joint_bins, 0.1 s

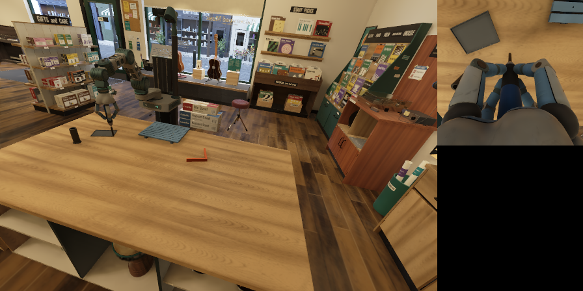R joints 4 -11 30 81 0 68 -42, 666 44 178, 0 0 -100, 66 75 0, 27, tips 0 -23 156, 23 0 157, 0 23 157, -23 0 157. Torso joints 554. Base. Camera 1581 958 695, -84 -16 -51, -24 96 10

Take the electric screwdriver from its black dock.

128 127 131 129 130 126 126 19 128 128 128 128 128 128 128 128 128 128 128 128 128 128 128 128
